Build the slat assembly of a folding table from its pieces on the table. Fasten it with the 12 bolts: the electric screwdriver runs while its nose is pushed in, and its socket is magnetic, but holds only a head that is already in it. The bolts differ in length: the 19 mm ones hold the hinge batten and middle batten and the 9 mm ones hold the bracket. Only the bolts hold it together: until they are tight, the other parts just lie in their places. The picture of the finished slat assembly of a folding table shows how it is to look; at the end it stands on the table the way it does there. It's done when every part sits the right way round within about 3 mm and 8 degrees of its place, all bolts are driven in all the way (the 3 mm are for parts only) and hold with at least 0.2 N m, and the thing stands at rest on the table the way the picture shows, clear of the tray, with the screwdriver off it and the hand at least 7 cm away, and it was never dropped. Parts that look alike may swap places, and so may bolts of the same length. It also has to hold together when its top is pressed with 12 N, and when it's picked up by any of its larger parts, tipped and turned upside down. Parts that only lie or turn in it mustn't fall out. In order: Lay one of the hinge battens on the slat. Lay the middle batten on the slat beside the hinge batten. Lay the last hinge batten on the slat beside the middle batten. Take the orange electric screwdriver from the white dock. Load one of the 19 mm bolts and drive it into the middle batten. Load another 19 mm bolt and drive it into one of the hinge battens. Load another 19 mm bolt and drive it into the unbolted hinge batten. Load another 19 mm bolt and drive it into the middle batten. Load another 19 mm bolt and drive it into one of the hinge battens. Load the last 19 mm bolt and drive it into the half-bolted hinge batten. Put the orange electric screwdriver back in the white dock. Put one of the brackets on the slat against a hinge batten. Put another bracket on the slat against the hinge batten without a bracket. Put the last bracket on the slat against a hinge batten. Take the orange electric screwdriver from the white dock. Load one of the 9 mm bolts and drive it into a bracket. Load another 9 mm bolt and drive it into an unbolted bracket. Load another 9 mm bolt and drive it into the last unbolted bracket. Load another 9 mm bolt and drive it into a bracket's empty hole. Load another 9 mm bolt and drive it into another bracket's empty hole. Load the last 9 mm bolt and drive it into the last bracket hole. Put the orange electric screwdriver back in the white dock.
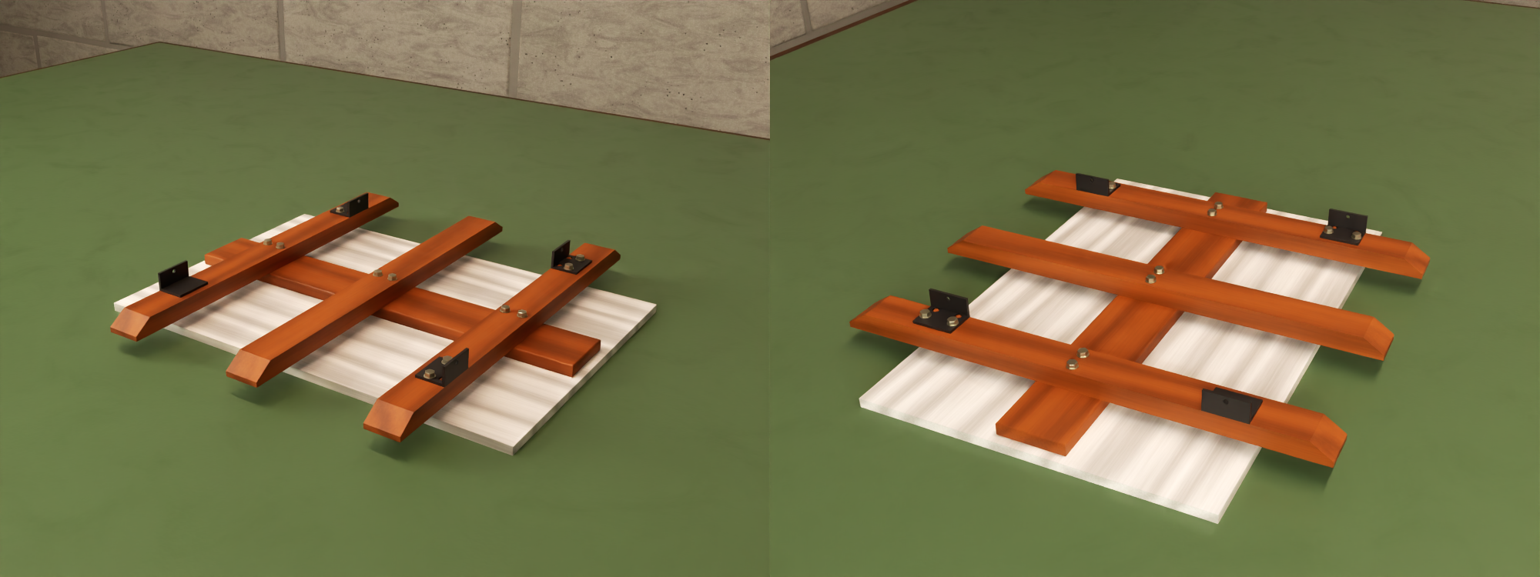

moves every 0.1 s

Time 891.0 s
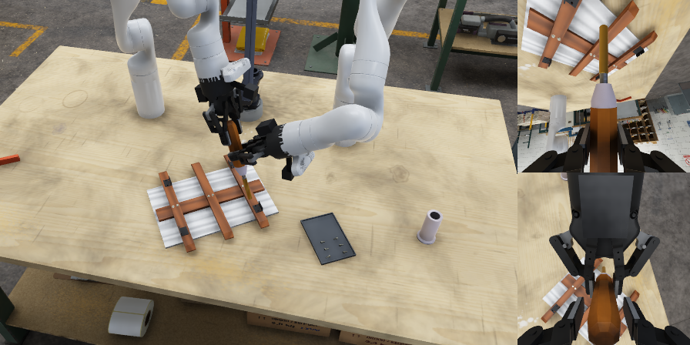C545 R483683462524594474455487412050e420583541 L488694458422553534454490412030e565593483

R500500500500500500460
R500500500500500500460
R500500500500500500460
hold
R500500500500500500468
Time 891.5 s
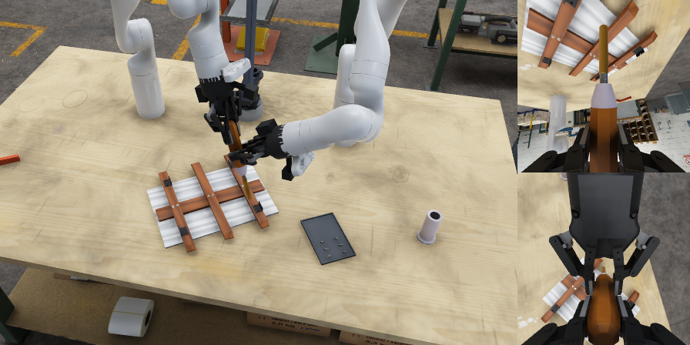C545 R483683462524594474455487412031e420583540 L488694458422553534454490412030e565593483

hold
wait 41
L500500500500500500520
hold
hold
hold
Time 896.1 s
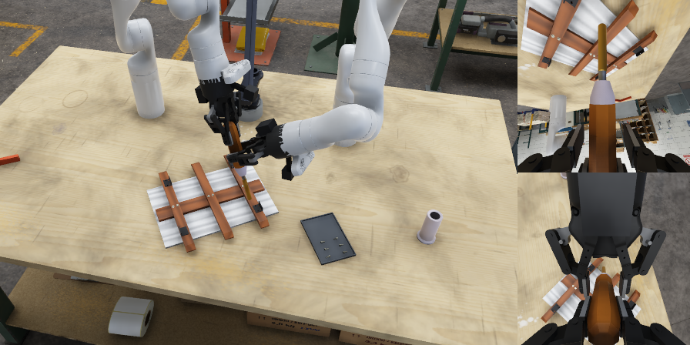C545 R483683462524594474455487412031e420583540 L488694458422553534454489412050e565593483

hold
L503499500
L506497499
L513492495
L520487491
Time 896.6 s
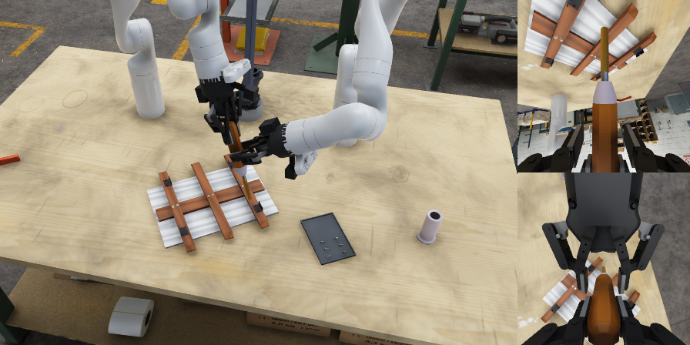C545 R484683462524594474455487412031e420583540 L491693457422553534454490412051e566592484

L529484487501499498500
L536485486502498494500
R500497500 L542492484502496489500
R499496501 L543502485503494484500
R499495501 L542514485503491481500
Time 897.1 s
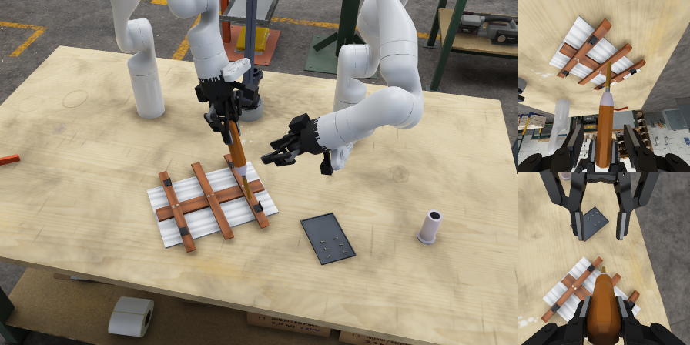C545 R483682462524594474455487412031e420583541 L510687449429564530460499409051e570589490

R499494501 L540523486503490478460
R499493502 L539531487502489477460
R499493502 L536536487501488477460
L534541488501487478466
L532543489500486478500
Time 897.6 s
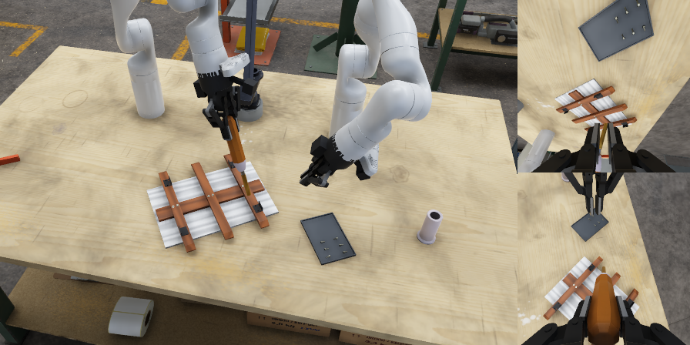C545 R483680463524594474455487412031e419583542 L531703443453586520483514402009e565588491

L531543490498486478500
L528544491497486478500
L525546491496485478500
L522547492495485479500
L517543494495487482500
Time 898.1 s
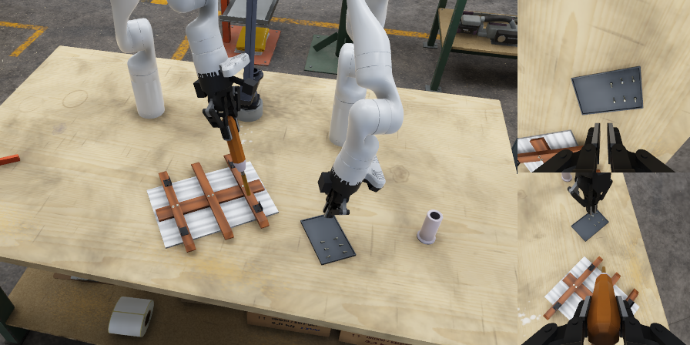C545 R483680463524594474455487412031e419583542 L545726438485599508515510402009e552591487

L512539496495490486500
L507532498496494491500
L504525500498497494500
L501516501
L499510501
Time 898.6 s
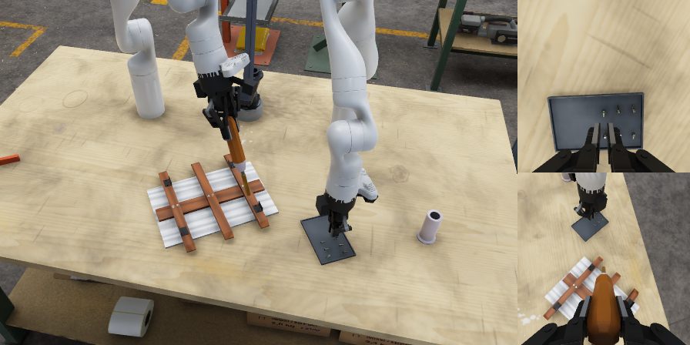C545 R483680463524594474455487412031e419583542 L548741437499600502526502404009e542598481

L500505500
L500502500
hold
hold
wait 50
L500501500
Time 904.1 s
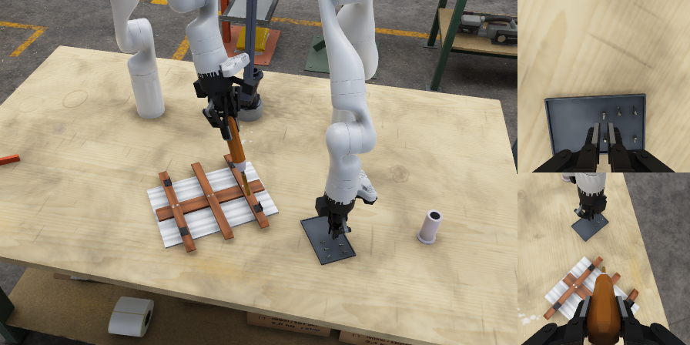C545 R483680463524594474455487412031e419583542 L548742437499600502526502404009e542599480

L500502500500499500500
L500504500
L500506500
L500508501
L500508501
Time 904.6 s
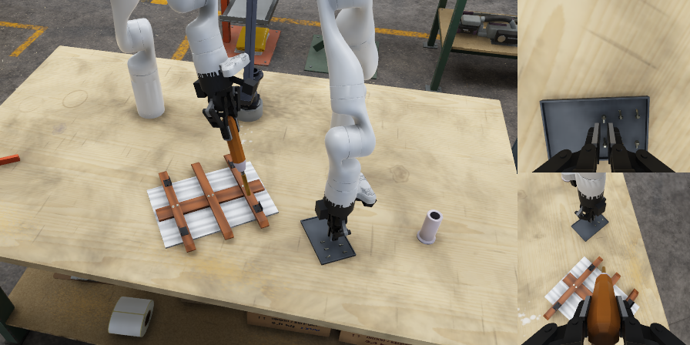C545 R483680463524594474455487412031e419583542 L549745437499600502527502404009e541600479

L499507500
L499505500
L500504500
L500503500
L500502500
